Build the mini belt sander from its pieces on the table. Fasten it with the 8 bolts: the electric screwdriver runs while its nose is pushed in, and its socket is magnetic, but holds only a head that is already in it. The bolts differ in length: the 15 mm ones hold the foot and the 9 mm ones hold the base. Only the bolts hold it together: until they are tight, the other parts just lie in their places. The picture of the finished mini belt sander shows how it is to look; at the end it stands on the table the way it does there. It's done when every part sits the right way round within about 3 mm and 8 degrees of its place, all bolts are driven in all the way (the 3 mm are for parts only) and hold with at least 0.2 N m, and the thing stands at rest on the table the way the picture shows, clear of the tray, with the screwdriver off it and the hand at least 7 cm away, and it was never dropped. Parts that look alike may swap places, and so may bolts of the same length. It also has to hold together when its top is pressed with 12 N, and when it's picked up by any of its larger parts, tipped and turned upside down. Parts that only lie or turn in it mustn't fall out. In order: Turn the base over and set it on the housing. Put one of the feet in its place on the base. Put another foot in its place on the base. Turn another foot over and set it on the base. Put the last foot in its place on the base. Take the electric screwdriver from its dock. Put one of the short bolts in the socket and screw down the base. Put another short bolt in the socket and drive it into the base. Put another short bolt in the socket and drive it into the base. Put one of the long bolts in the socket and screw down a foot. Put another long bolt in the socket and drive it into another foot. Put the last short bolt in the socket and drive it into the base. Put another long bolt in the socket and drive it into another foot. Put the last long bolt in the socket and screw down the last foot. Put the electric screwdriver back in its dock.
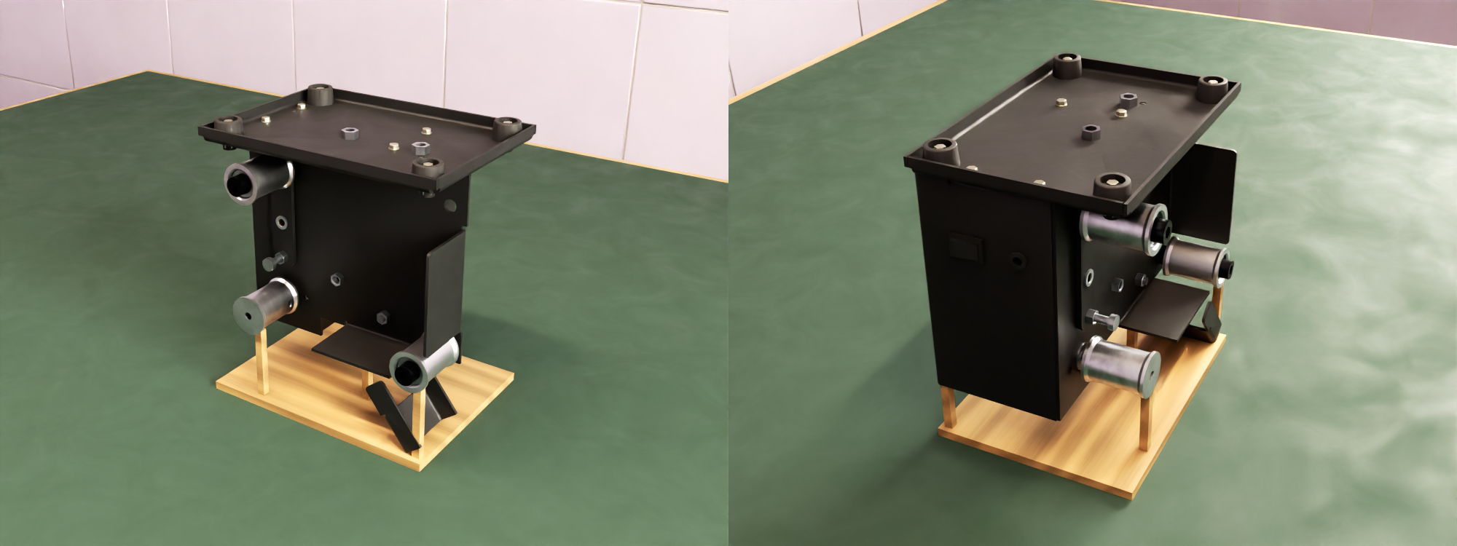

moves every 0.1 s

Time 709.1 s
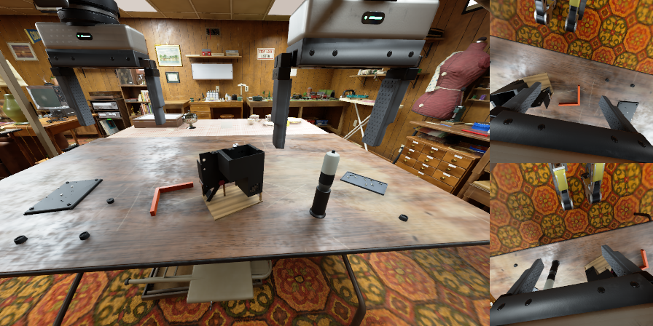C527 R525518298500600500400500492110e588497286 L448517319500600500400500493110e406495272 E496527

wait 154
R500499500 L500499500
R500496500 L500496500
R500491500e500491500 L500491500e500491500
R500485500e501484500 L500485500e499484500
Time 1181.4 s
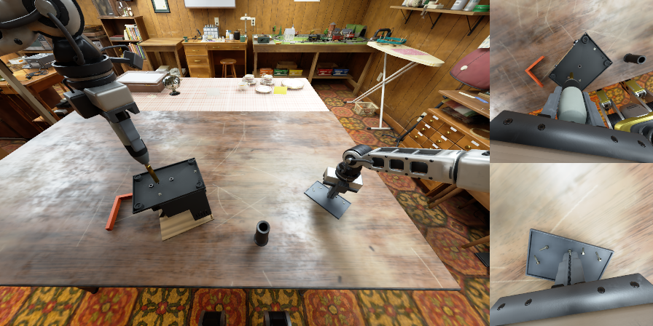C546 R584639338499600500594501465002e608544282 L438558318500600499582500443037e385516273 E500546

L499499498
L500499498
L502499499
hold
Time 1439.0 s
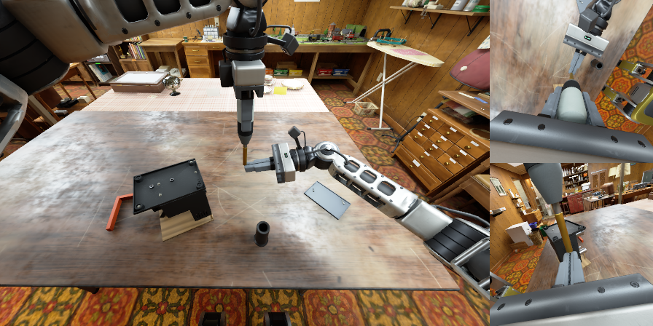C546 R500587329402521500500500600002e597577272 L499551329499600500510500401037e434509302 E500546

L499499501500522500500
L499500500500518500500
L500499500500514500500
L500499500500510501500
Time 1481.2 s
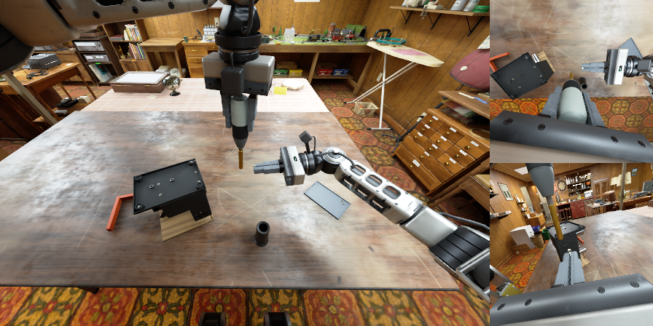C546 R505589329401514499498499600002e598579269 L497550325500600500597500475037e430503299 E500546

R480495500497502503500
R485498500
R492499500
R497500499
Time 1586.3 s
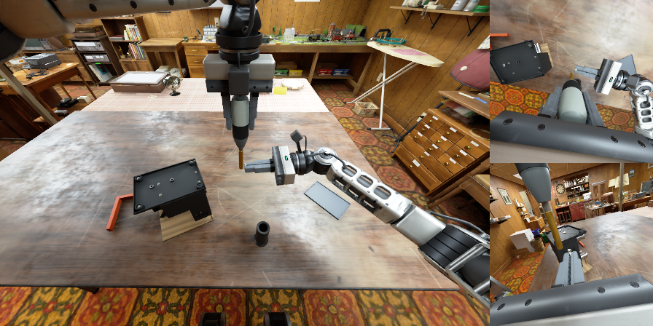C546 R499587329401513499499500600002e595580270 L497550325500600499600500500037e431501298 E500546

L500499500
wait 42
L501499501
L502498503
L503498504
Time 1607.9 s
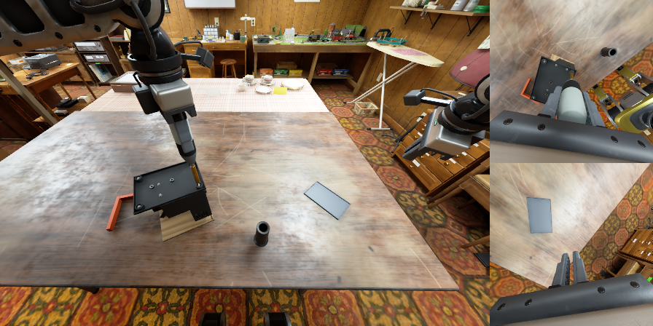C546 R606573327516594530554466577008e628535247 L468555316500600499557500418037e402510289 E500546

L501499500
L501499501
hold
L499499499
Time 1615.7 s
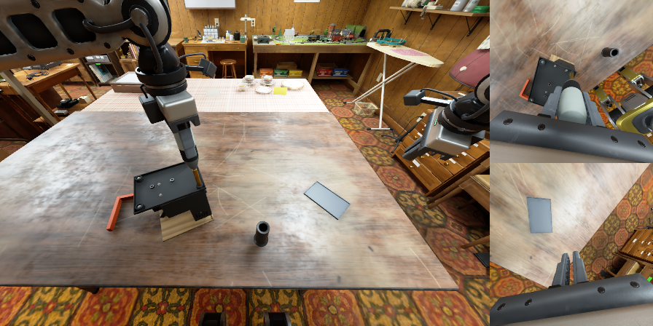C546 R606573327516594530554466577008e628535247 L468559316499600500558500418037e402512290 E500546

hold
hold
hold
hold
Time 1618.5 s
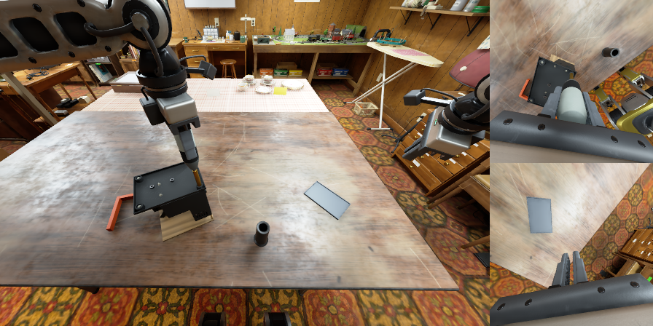C546 R606573327516594530554466577008e628535247 L468560316499600500557500418037e402512290 E500546

hold
hold
hold
hold
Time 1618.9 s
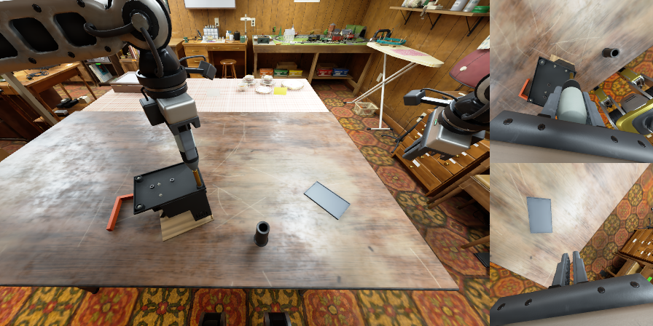C546 R606573327516594530554466577008e628535247 L468560316499600500558500418037e402512290 E500546

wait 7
L500507500
hold
hold
hold
hold
hold
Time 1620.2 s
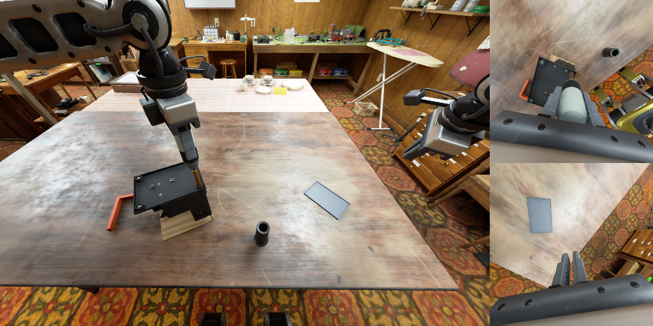C546 R606573327516594530554466577008e628535247 L468560316499600500558501418037e402512290 E500546

hold
hold
hold
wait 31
L500506501
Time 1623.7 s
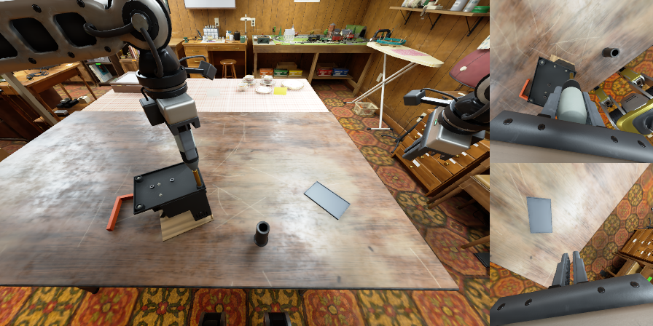C546 R606573327516594530554466577008e628535247 L468560316499600500557501418037e402512290 E500546

L500501500
L500493500
L501481500500499499500
L506473498500498498500
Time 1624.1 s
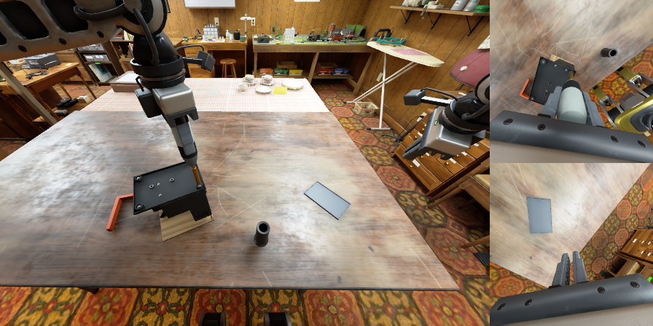C546 R606573327516594530554466577008e628535247 L469555316500600500558500419037e402511289 E500546

L522478490499495497500e512486503
L538493483499493496500
L545507480500493497500
L544516477501495498500
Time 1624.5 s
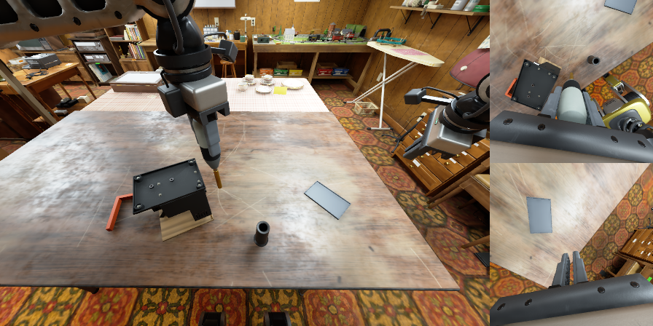C546 R606572327516594530554466577008e628535247 L484553309505600500565497424037e410506293 E500546

L541521476501497500500
L540523476501497502500
L540524477500497503500e543498513
L538526478500498503500
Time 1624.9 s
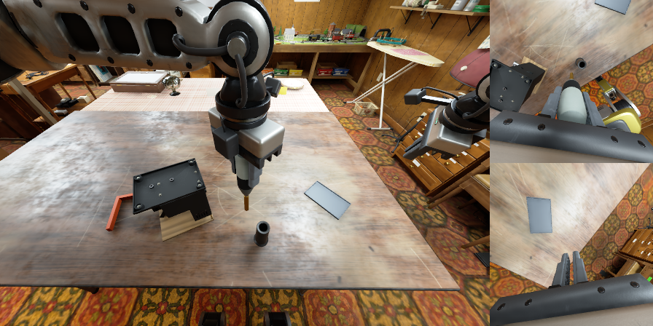C546 R606572327516594530554466577008e628535247 L502564299501600501569500427037e427506299 E500546

L531529483500498502500
L522530488499497501500
L512524494
L503515498
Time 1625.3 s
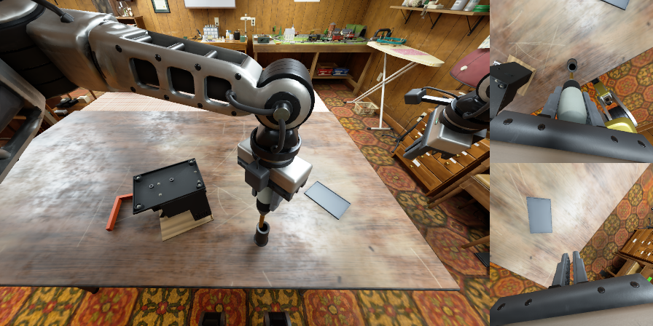C546 R606572327516594530554466577008e628535247 L510575294500600500571500429037e439510302 E500546

L499507500500500500500
hold
L500499500
hold
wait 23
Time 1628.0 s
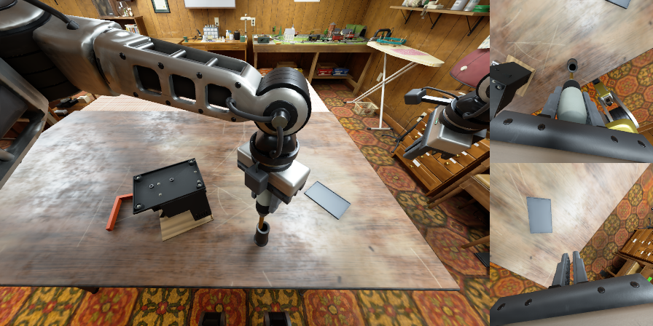C546 R606572327516594530554466577008e628535247 L510577294500600500571500429037e440511303 E500546

L502501501
L504505503
L506509505
L507510507
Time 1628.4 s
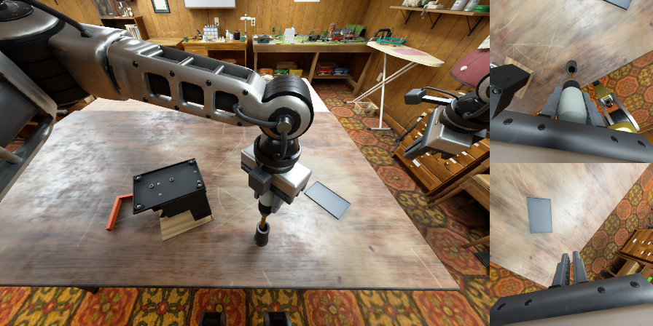C546 R606572327516594530554466577008e628535247 L512580296499600500571500429037e441512303 E500546

L505510505
L503510503
L501510501
L500510500
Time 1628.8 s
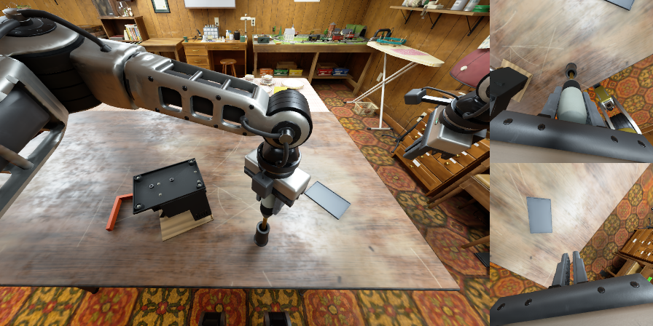C546 R606572327516594530554466577008e628535247 L513584297499600500571500429037e443515304 E500546

L500510499
L500512499
L500516500
L500520500
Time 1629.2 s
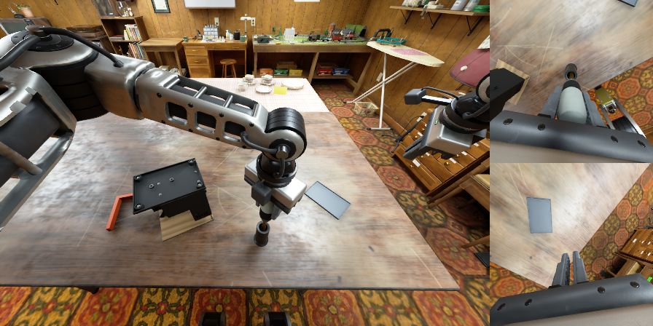C546 R606572327516594530554466577008e628535247 L513591297500600500571500429037e444518305 E500546

L500522500
L500523500
L500520500
L500514500
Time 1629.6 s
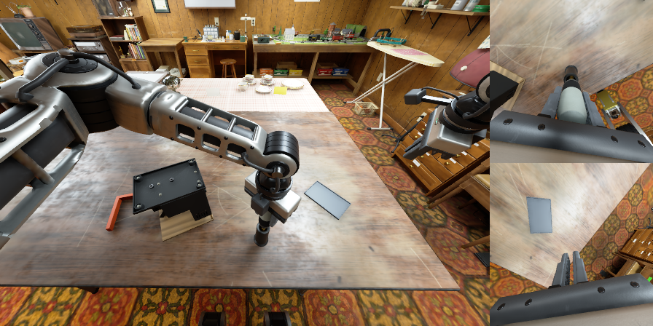C546 R606572327516594530554466577008e628535247 L513601297499600500571500429037e445524305 E500546

L499509500
L500506500
L500505500
L500505500
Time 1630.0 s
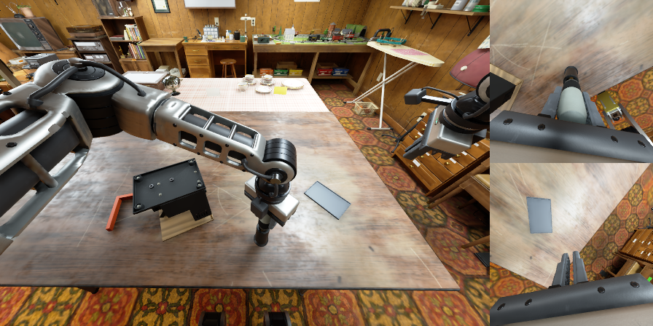C546 R606572327516594530554466577008e628535247 L513604297500600500571500429037e445526305 E500546

L499505500
L500505500
L500503500
hold
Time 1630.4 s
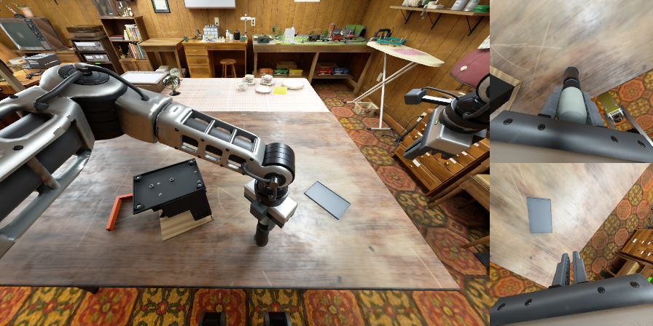C546 R606572327516594530554466577008e628535247 L513606297499600500571501429037e446527305 E500546

hold
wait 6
L500501499499500500525
hold
hold
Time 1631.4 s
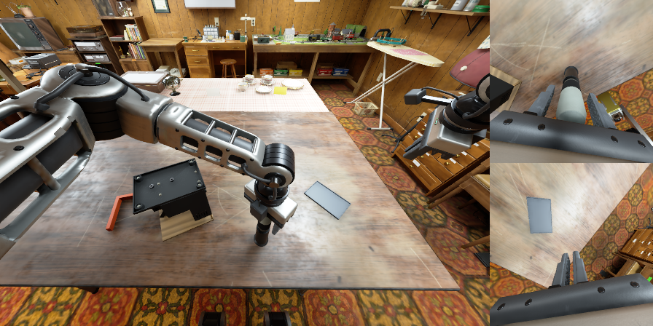C546 R606572327516594530554466577008e628535247 L513606297499600500571500429062e446527305 E500546

L500500501
hold
hold
L500496500
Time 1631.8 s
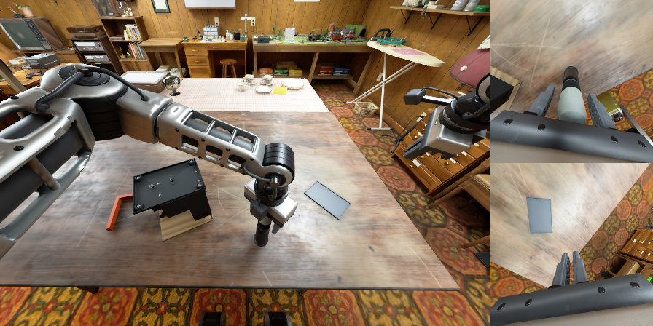C546 R606572327516594530554466577008e628535247 L513606297499600499571500429062e446527305 E500546

L500490500
L501481500e499485499
L501471500
L501464500
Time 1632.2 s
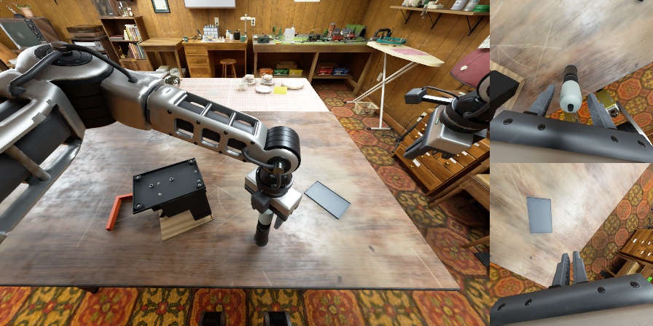C546 R606572327516594530554466577008e628535247 L513596297500600500571500429062e445522305 E500546

L500462500
L500462500
L500463500
L499468500
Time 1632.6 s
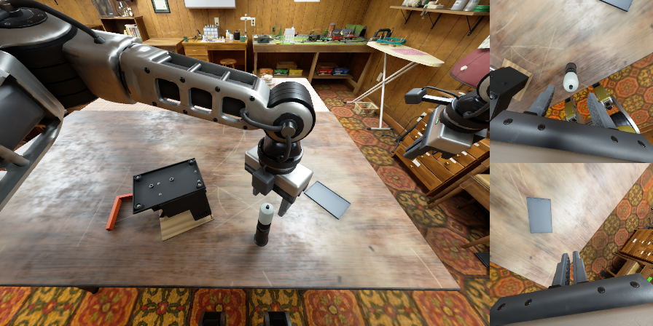C546 R606572327516594530554466577008e628535247 L513580297500600500571500429062e443513304 E500546

L499477500
L500487500
L500495500
hold
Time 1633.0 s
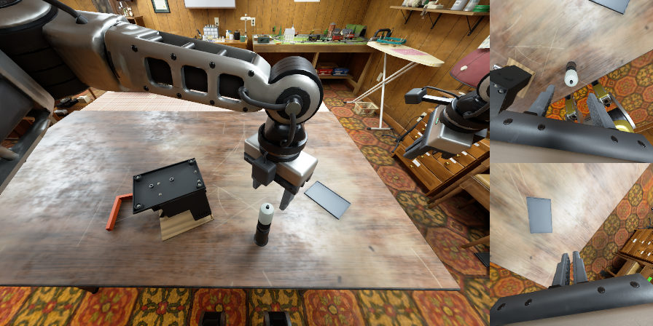C546 R606572327516594530554466577008e628535247 L513575297499600500571500429062e442510303 E500546

hold
hold
hold
hold
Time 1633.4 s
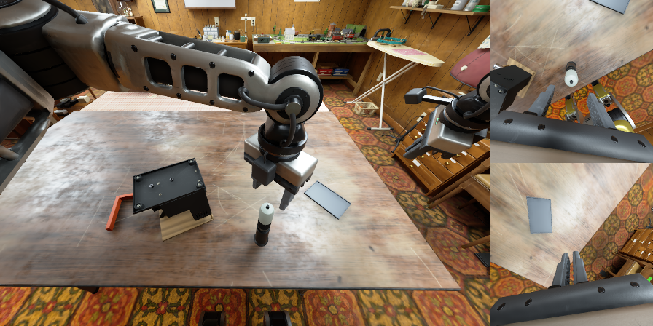C546 R606572327516594530554466577008e628535247 L513575297499600500571500429062e442510303 E500546

hold
hold
hold
hold
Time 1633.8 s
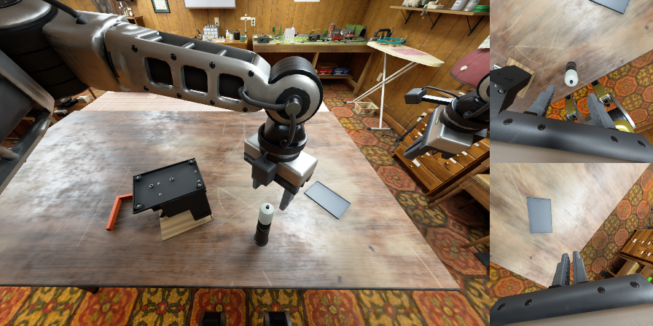C546 R606572327516594530554466577008e628535247 L513575297499600500571500429062e442510303 E500546

done
